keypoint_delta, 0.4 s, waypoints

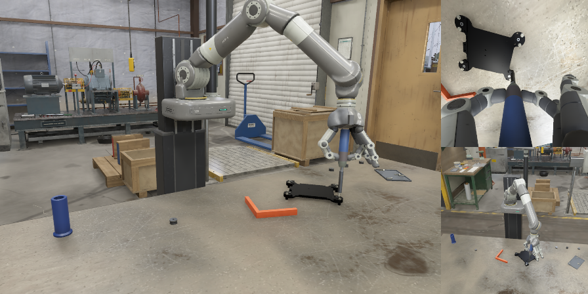R 416 282 1050, -1 99 -13, 100 0 -8, 22, tips 0 -26 157, 30 103 174, 0 20 159, -30 95 176. Base. Camera 426, 0 22 98, 100 0 0

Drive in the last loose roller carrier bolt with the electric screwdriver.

R499502500514500498485500501t500515493i500505496m500475486 B500500500
